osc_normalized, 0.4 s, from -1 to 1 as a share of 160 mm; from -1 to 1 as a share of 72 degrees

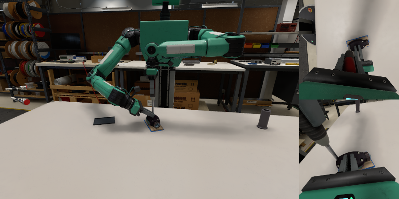R 524 -17 817, -29 80 -52, 94 34 0, 10. L 480 -21 938, 0 0 -100, 100 2 0, 30. Base. Camera 1291 103 1170, -93 -16 -33, -17 99 0

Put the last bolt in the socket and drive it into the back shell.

[0.000, 0.000, 0.000, 0.000, 0.000, 0.000, 0.82, -0.002, 0.000, -0.006, 0.000, 0.000, 0.000, 1.00, 0.000, 0.000, 0.000]
